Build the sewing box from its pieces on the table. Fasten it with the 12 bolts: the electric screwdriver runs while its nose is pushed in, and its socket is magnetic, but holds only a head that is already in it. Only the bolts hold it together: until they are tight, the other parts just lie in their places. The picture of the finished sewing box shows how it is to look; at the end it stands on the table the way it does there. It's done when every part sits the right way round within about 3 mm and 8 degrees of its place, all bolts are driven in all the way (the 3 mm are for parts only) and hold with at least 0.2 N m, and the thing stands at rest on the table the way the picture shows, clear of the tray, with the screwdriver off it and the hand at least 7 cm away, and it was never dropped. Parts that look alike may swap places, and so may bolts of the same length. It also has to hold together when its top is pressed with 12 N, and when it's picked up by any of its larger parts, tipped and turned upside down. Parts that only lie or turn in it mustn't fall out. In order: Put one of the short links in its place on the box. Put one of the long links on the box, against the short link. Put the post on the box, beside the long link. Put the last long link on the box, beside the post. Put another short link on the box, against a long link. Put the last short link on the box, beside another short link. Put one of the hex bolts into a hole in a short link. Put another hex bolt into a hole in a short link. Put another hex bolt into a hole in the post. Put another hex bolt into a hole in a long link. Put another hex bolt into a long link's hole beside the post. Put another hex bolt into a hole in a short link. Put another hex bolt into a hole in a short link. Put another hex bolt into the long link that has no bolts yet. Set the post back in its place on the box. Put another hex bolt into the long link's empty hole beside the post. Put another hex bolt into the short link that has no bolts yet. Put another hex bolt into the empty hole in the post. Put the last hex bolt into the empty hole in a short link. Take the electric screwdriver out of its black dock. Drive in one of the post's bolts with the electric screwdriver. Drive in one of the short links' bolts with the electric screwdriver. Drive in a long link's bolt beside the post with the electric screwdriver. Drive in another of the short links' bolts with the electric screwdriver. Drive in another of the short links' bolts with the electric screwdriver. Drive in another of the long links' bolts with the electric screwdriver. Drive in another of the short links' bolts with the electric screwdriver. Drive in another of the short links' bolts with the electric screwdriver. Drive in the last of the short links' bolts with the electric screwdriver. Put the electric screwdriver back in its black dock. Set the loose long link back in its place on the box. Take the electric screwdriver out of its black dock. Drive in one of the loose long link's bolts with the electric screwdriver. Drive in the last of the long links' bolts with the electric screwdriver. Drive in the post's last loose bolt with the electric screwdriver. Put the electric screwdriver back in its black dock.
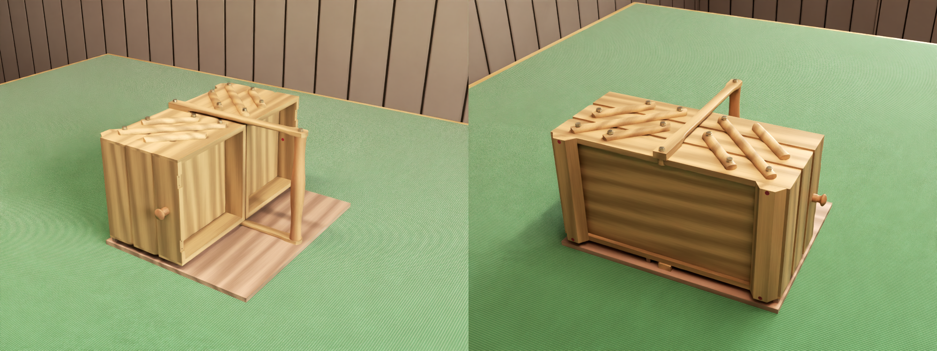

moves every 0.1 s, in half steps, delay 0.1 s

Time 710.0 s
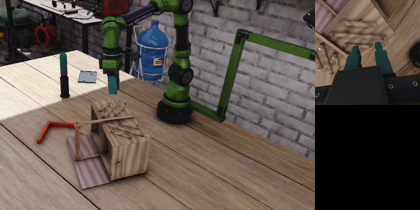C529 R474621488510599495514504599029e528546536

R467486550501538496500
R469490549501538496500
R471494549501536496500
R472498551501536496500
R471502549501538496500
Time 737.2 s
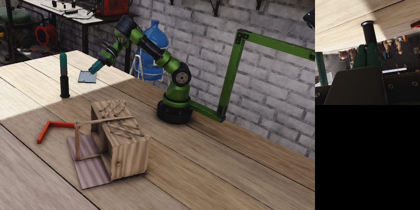C529 R433649586439560448561494421006e477577548

R518468436504462501500
R519468440504462501500
R520468442504462501500
R520470442505462503500
R518472444506462505500
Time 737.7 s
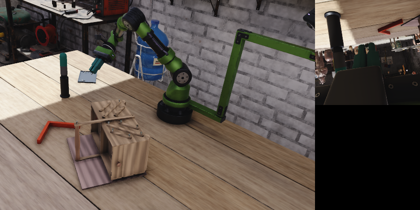C529 R438641569460563433585498447006e485567544

R514472445506462505500
R516474449506464506500
R516474449507464508500
R518474450507464508500
R519476452507464508500
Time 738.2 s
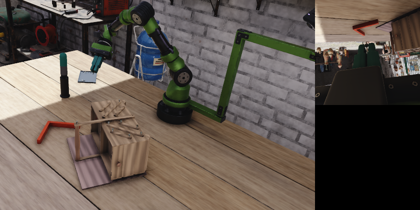C529 R443634555481566427598505479006e494560540

R519476452507464508500
R517476453507464510500e527484485
R515476453505464511500
R515476453505464511500
R517476453508466512500
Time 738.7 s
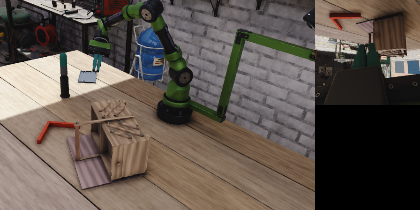C529 R447627542499570428598515513006e502555537

R515474455508466512500
R516476457506466513500
R515478460509466514500
R515480462510468513500
R515482462510468513500
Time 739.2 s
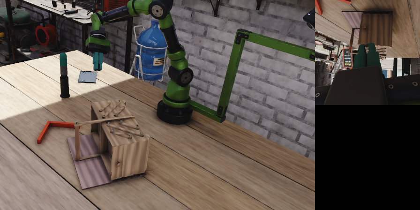C529 R452621530512576436586524544006e511551535

R515482462509468516500
R515484460509466516500
R513486460509466516500
R513488462509468516500
R513490462507468517500
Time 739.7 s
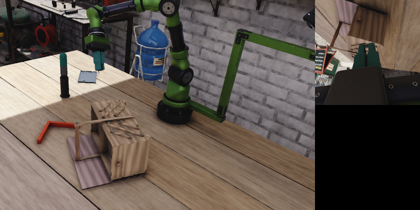C529 R456616520519583448565529570006e519548535

R511490461505468517500
R511492461505468517500
R513494460505468517500
R513498460506468519500
R511500461504468520500
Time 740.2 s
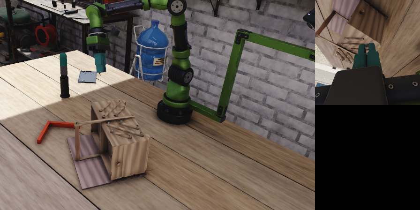C529 R459614509519589459536533587006e524546536

R511502461503468518500
R511502461503468518500
R511504461502468520500
R511506461502468520500
R510508459502468520500
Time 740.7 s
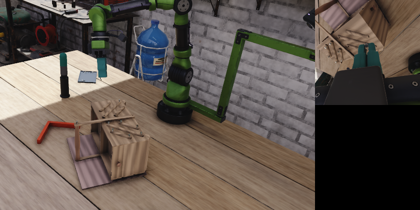C529 R462615499513594467502533594006e528545537

R512510458500468521500
R512514458500470521500
R513516460500470521500
R511518461503470522500
R509518462503470522500
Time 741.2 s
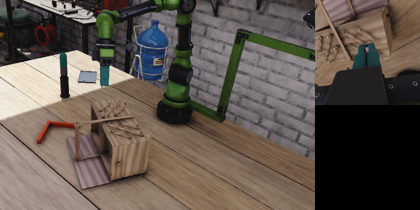C529 R466618488504596471469529591006e531545538

R509516462503470522500
R511516461503472524500
R510516459503472524500
R512516458503470524500
R510516464503472522500
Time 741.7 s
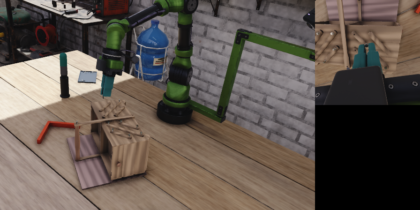C529 R468623477491596473441516579006e533545537

R508516466502476520500
R506520471501480516500
R504526478500486513500
R502528487500492508500
R503526495
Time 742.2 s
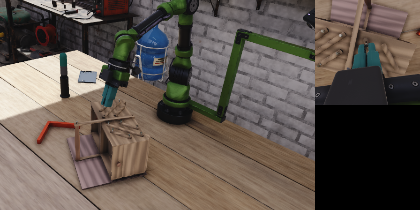C529 R470628469480594472424503565006e533545535

R502518499
hold
hold
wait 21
R500502500
hold
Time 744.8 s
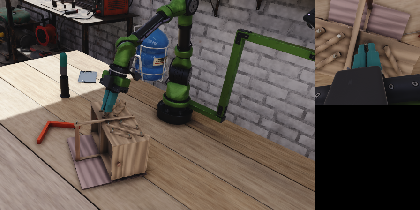C529 R470632468479594472423502564006e533545534

R500504500
R500506500
R502506499
hold
R500502500
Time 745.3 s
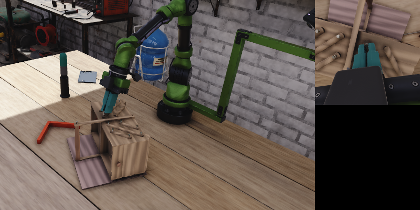C529 R470633468479594472423502564006e533545533

R501502502
R501502502
R500502500
R500504500
hold
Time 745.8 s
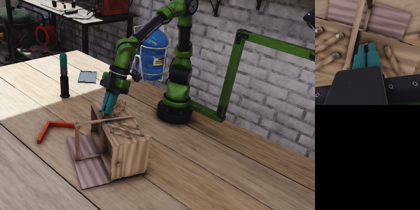C529 R470634469479594472423502564006e533545533

R500504500
hold
R500506500
hold
hold
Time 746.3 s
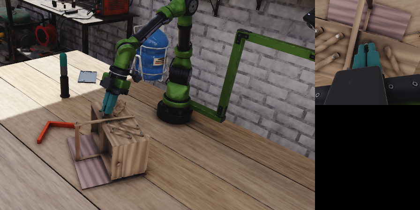C529 R470634468479593471423502564006e533545533

hold
hold
hold
hold
hold
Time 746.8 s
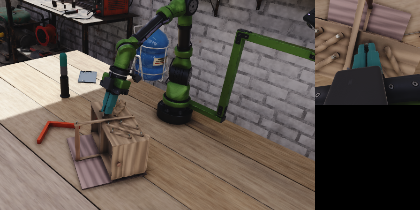C529 R470634468479593471423502564006e533545533

hold
hold
hold
hold
hold
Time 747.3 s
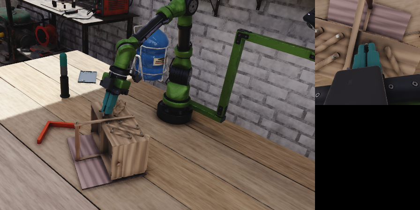C529 R470634468479593471423502564006e533545533

hold
hold
hold
hold
hold
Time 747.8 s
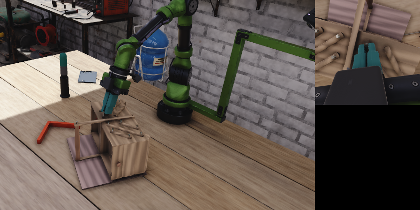C529 R470634468479593471423502564006e533545533

R502504499
R500500500
R502498499
hold
hold
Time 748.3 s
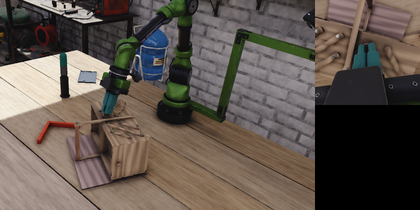C529 R471634468479594472423502564006e533545533

R501502502
hold
R503502501
hold
R500502500
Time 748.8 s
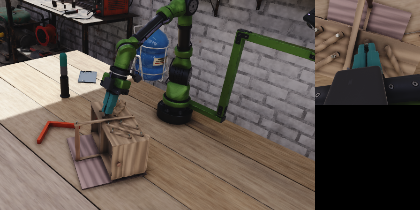C529 R471634469479594472423502564006e533545534

R500504500
R497504499
hold
hold
hold
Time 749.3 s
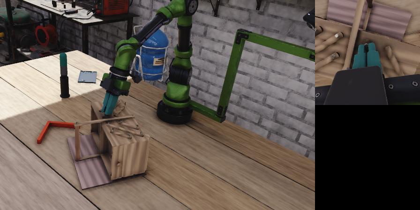C529 R471635469479594472423502564006e533545533

hold
hold
hold
hold
hold
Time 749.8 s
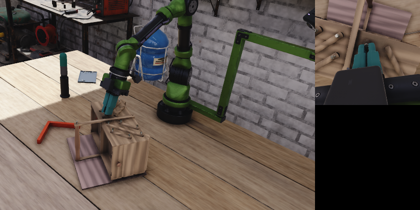C529 R471635469479594472423502564006e533545533

R500500500500500500514
R499500498500500500508
R499502498
hold
hold
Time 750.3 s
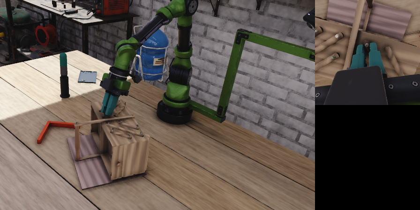C529 R471635468479594472423502564018e532546533

hold
hold
hold
hold
hold
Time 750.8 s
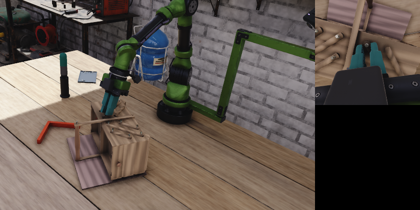C529 R470635468479594472423502564014e532546533

hold
hold
hold
hold
hold
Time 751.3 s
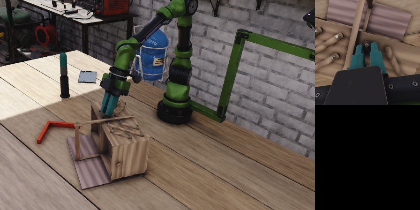C529 R470635468479594472423502564014e532546533

hold
hold
hold
hold
hold
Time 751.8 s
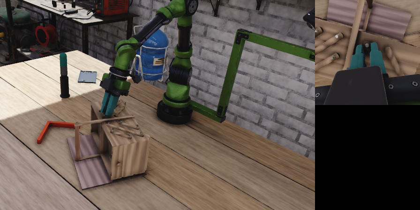C529 R470635468479594472423502564014e532546533

hold
hold
hold
hold
hold
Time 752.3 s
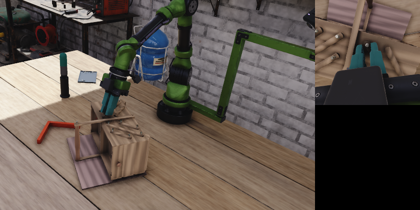C529 R470635468479594472423502564014e532546533

hold
hold
hold
hold
hold
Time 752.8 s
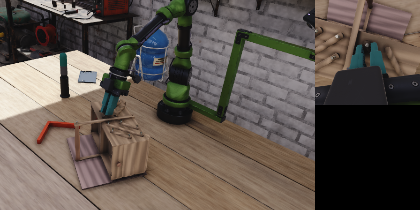C529 R470635468479594472423502564014e532546533

hold
hold
hold
hold
hold
